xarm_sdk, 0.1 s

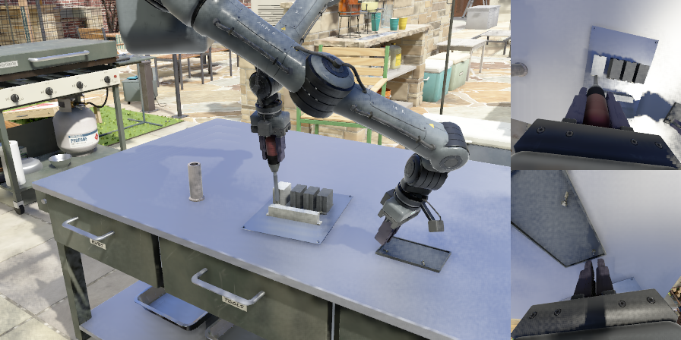R 484 -175 40, -28 31 -91, -74 -67 0, 9. L 231 52 172, 7 15 -99, 91 -42 0, 34. Base. Camera 212 -1180 601, -2 93 -36, 100 1 -3
right.set_servo_cartesian([484.1, -175.4, 40.5, -179.8, 24.9, -47.7])
right.set_gripper_position(84)
left.set_servo_cartesian([230.5, 52.3, 171.6, -180.0, -9.8, 65.3])
left.set_gripper_position(306)
base.move(0.0, 0.0, 0.0)

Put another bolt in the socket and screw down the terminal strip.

right.set_servo_cartesian([484.1, -175.4, 39.9, -180.3, 25.1, -47.9])
right.set_gripper_position(87)
left.set_servo_cartesian([230.2, 51.5, 170.0, -180.0, -9.7, 65.3])
left.set_gripper_position(92)
base.move(0.0, 0.1, 0.0)
